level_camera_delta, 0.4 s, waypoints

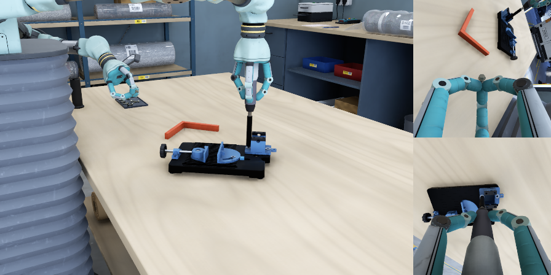R 112 262 1036, -1 100 0, 74 1 -68, 22, tips 0 -19 146, 17 10 146, -16 9 146. L -246 331 1321, 58 58 -58, 35 -81 -46, 1, tips 0 8 133, 8 -5 133, -6 -4 131. Base. Camera 438, 0 34 94, 100 1 0

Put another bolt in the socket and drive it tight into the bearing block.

R500465500500500500485t502524487i468480474m527485482 L501500500500500500499t500497498i497505497m502502498 B500500500
